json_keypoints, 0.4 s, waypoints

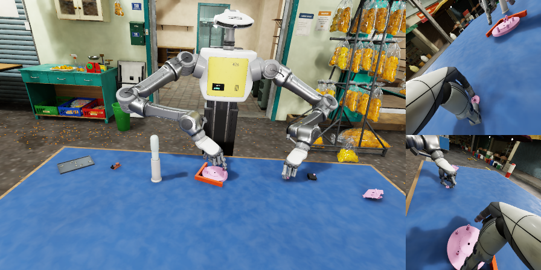R 501 -52 72, -28 18 -95, 66 75 -5, 72, tips 9 -11 133, 17 109 135, 7 47 81, -11 43 72. L 496 298 4, 4 -2 -100, -76 64 -4, 8, tips 17 -34 122, 19 -67 124, 7 -48 69, -11 -46 62. Base. Camera 1386 -119 628, -90 0 -43, -2 100 5
{"right": {"points": [534.4, -73.0, 185.5, 471.1, -86.6, 74.5, 531.6, -17.2, 69.7], "thumb": [8.7, -10.5, 132.8], "index": [16.6, 108.5, 135.4], "middle": [6.7, 47.2, 80.6], "ring": [-10.6, 43.0, 71.6]}, "left": {"points": [491.2, 299.7, 123.8, 485.8, 306.5, 3.3, 507.0, 288.6, 4.6], "thumb": [16.9, -33.8, 122.3], "index": [18.6, -67.4, 123.8], "middle": [7.0, -48.1, 69.3], "ring": [-11.0, -45.7, 61.7]}, "base": [0.0, 0.0, 0.000]}

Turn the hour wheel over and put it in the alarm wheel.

{"right": {"points": [537.5, -64.0, 187.3, 469.1, -66.6, 81.7, 520.2, -10.6, 74.6], "thumb": [10.8, 0.4, 133.6], "index": [16.2, 97.8, 135.3], "middle": [6.6, 47.2, 80.7], "ring": [-10.6, 43.0, 71.7]}, "left": {"points": [493.5, 299.8, 133.7, 490.3, 301.1, 13.3, 505.7, 288.3, 14.4], "thumb": [17.9, -38.8, 120.3], "index": [19.2, -63.2, 122.1]}, "base": [0.0, -0.1, 0.000]}
